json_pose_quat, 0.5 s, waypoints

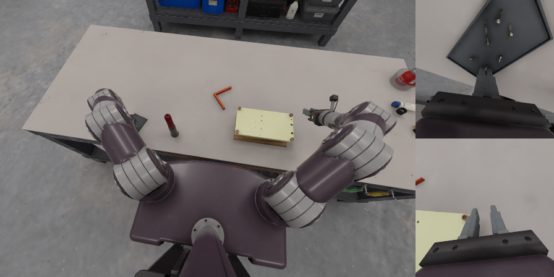R 567 -437 153, 69 18 -71, 24 -97 -1, 28. L 348 512 18, -25 -8 -96, 30 -95 0, 2. Base. Camera 1 10 918, 39 6 -92, 16 -99 0
{"right": {"position": [0.567, -0.437, 0.153], "rotation": [0.051, -0.917, -0.111, -0.381], "gripper": 0.028}, "left": {"position": [0.348, 0.512, 0.018], "rotation": [0.023, 0.979, 0.152, -0.132], "gripper": 0.002}, "base": [0.000, 0.000, 0.000]}

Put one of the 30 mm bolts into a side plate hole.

{"right": {"rotation": [0.050, -0.916, -0.111, -0.381]}, "left": {"position": [0.349, 0.513, 0.027], "gripper": 0.000}}
